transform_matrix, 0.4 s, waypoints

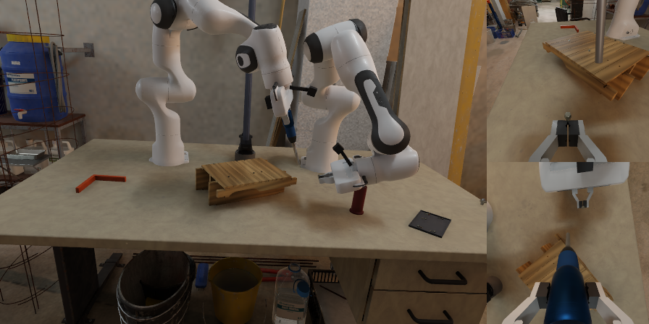R 472 118 317, -4 32 -95, 97 -23 -12, 37. L 521 245 130, -17 -94 -31, -98 17 0, 2. Camera 1473 -35 515, -94 2 -33, 0 100 5
right matrix: 0.259 0.965 -0.038 0.472 0.917 -0.233 0.324 0.118 0.304 -0.119 -0.945 0.317; gripper: 0.037
left matrix: -0.056 -0.985 -0.165 0.521 -0.304 0.175 -0.937 0.245 0.951 -0.002 -0.309 0.130; gripper: 0.002

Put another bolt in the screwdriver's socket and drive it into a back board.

right matrix: 0.243 0.968 0.067 0.505 0.883 -0.249 0.397 0.156 0.401 -0.037 -0.915 0.315; gripper: 0.027
left matrix: -0.056 -0.985 -0.166 0.521 -0.303 0.175 -0.937 0.244 0.951 -0.002 -0.308 0.130; gripper: 0.000
